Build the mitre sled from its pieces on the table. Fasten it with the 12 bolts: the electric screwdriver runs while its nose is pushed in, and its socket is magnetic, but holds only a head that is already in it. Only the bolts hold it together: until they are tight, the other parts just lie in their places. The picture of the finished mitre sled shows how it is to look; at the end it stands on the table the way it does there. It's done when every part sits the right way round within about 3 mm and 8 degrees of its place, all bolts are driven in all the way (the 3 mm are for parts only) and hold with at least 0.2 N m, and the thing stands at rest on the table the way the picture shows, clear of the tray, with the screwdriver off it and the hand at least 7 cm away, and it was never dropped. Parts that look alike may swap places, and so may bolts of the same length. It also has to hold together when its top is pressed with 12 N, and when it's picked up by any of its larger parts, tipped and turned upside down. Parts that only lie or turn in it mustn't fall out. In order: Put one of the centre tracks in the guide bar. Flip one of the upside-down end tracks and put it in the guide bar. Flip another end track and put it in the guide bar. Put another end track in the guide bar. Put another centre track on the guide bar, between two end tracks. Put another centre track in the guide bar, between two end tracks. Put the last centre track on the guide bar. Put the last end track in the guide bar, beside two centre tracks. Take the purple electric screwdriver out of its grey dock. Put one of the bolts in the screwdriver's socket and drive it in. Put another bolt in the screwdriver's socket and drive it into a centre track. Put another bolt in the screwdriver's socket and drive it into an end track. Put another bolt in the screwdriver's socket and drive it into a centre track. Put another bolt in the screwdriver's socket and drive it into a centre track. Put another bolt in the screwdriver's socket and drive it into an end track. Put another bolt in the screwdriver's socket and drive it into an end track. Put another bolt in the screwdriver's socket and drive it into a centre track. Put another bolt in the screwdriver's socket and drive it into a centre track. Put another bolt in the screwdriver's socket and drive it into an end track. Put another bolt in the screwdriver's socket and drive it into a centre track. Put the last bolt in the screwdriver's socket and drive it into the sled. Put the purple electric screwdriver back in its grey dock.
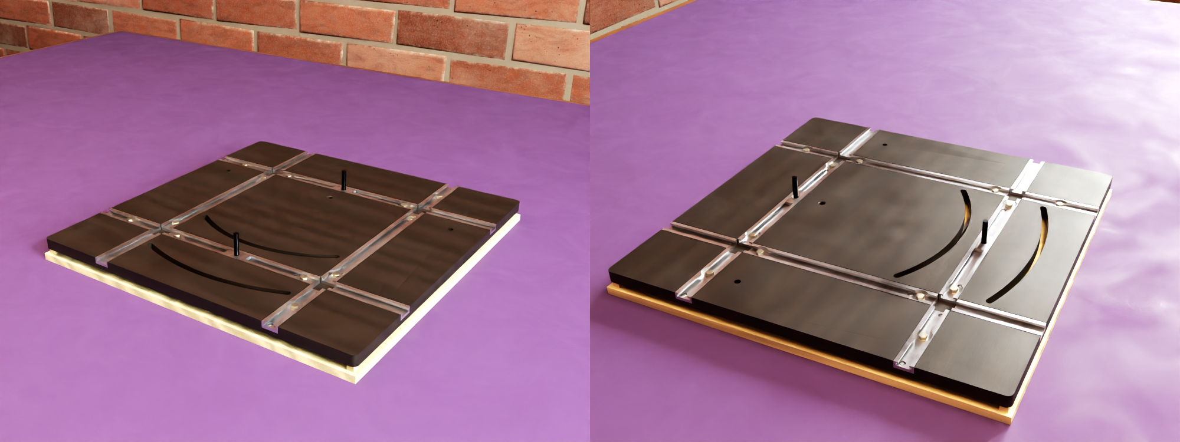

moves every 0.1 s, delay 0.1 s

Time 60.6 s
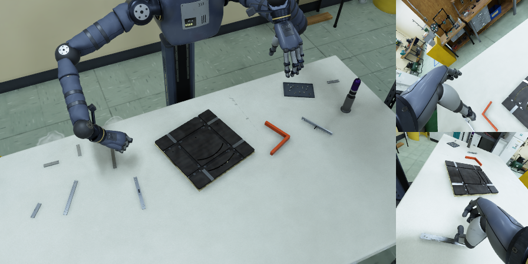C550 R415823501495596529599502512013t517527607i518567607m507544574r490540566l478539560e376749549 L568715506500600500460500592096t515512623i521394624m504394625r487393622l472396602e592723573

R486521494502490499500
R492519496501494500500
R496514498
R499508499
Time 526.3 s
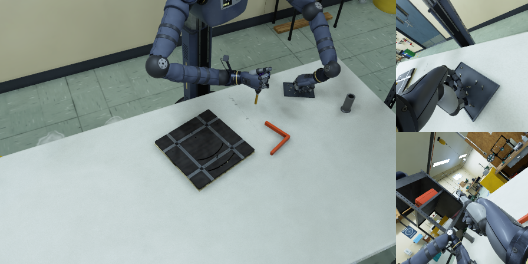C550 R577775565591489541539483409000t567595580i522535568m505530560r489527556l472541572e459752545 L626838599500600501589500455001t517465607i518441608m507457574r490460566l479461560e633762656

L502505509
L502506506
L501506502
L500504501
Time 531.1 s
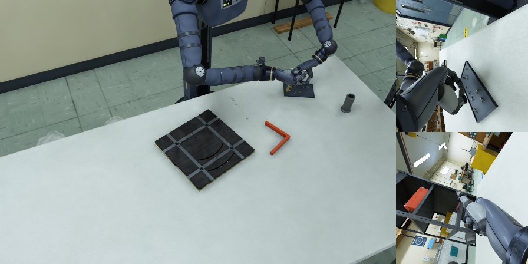C550 R621781576588470535542520412000t566595580i522535568m505530560r489527556l472541572e500770553 L624833604491573432599500487000t518461606i519447607m507456568r490458560l479460555e637768702

R543512514512500500500e541511523 L497505502484493502500
R532514513509501501500 L497505503485494501500
R520516511506501501500 L498505503486494501500
R509516510 L498503502489495501500
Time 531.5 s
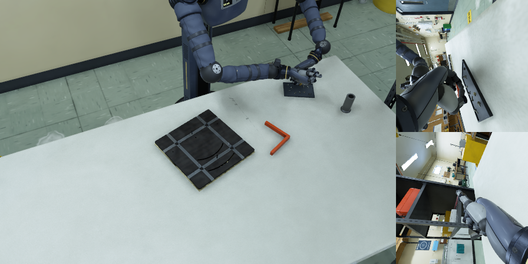C550 R636787582588464530542533415000t566595580i522535568m505530560r489527556l472541572e514774563 L624834604497555417600500497000t518461606i519448607m507456568r490458560l479460555e631773710

R502514510501500501500 L498502501493497500500
R500510507
R500507503
R500502501
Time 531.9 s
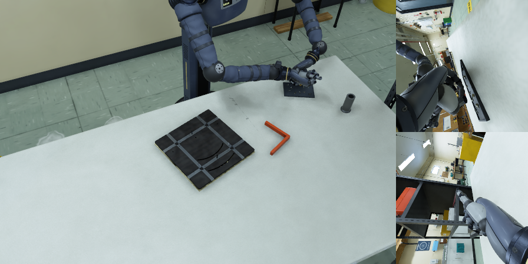C550 R637791585588464530542533416000t566595580i522535568m505530560r489527556l472541572e516777566 L623835605499550413600500499000t518461606i519448607m507456568r490458560l479460555e629775712

hold
hold
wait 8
Lt500497499i501503498
Lt500496498i501504497m500500498r500500499l500499499
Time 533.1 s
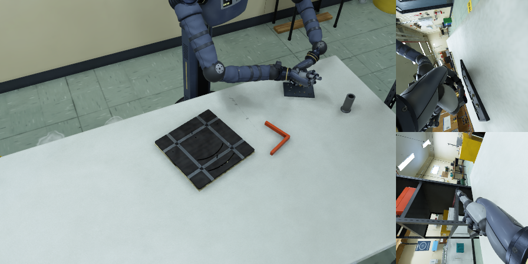C550 R637791585588464530542534416000t566595580i522535568m505530560r489527556l472541572e515777566 L623835604499550413600500499000t518460606i519448607m507456568r490458560l479460555e629775712

L499499499m500500497r500499497l500499498
L499499498t500496498i501505497
L499498498m500500497l500499498
L500498498m500499498r500499498l500499498
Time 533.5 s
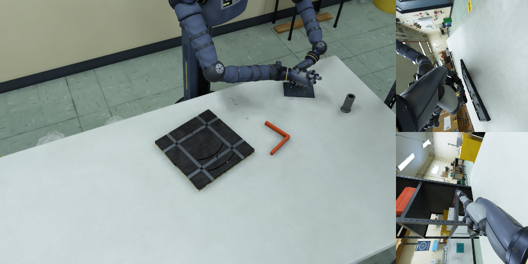C550 R637791585588464530542534416000t566595580i522535568m505530560r489527556l472541572e515777566 L623834604499550413600500499000t518460606i519448607m507456565r490457558l478459553e629775712

L500497497m500499498
L500498497
L500499497
L500499497
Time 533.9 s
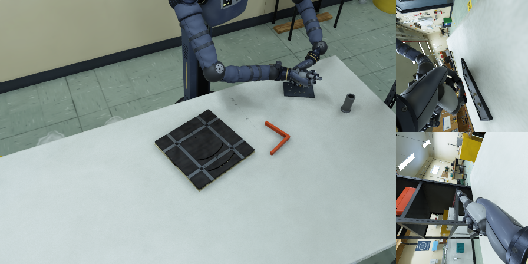C550 R637791585588465530542533416000t566595580i522535568m505530560r489527556l472541572e515777566 L623834603499550414600500499000t518460606i520448607m507455563r490457556l478458551e629775711

L499500497
hold
R500500501501500500500 L500500498
Re502498499
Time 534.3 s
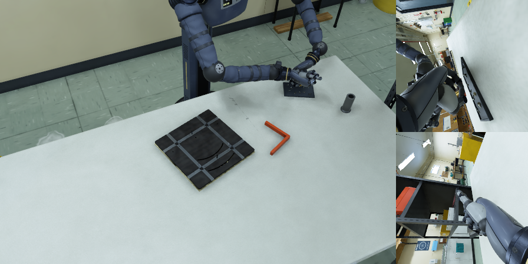C550 R637791585589465530542533416000t566595580i522535568m505530560r489527556l472541572e515777566 L623834602499550414600500499000t518460606i520448607m507455563r490457556l478458551e629775710

hold
hold
hold
hold
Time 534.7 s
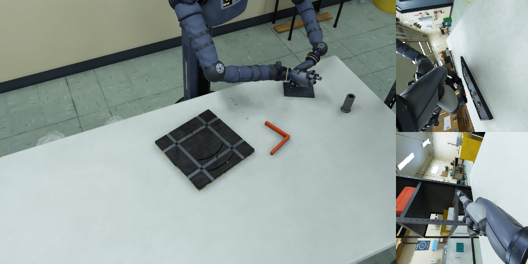C550 R637792585588465531543534416000t566595580i522535568m505530560r489527556l472541572e516776565 L623834602499550413600500499000t518460606i520448607m507455563r490457556l478458551e629775710

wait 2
L499500500t500495498
L499501501
L499502503
L500503504
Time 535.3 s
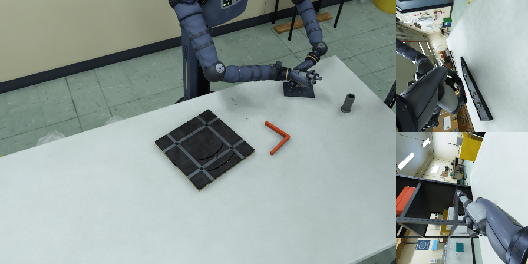C550 R637792585588465531543534416000t566595580i522535568m505530560r489527556l472541572e516776566 L623834602499550413600500499000t518460606i520448607m507455563r490457556l478458551e629775710

L500502505
L501501505
L500500504
L500499503
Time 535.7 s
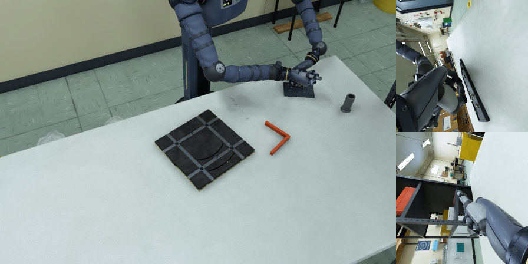C550 R637792585588464530542534416000t566595580i522535568m505530560r489527556l472541572e516776566 L623835604499550413600500499000t517460606i520448607m507455563r490457556l478458551e629775711

hold
hold
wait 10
L499499499
L499498498
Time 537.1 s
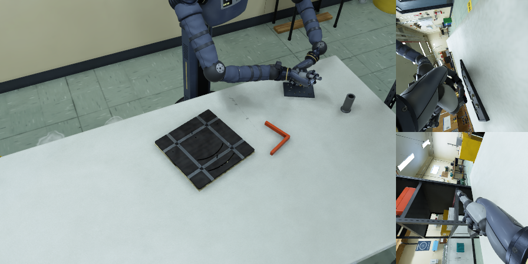C550 R637792585588464530542534416000t566595580i522535568m505530560r489527556l472541572e516776566 L623835604499550413600500499000t517460606i520448607m507455563r490457556l478458551e629775712

L499497497
L500496497t501495497
L500497498
L500498498
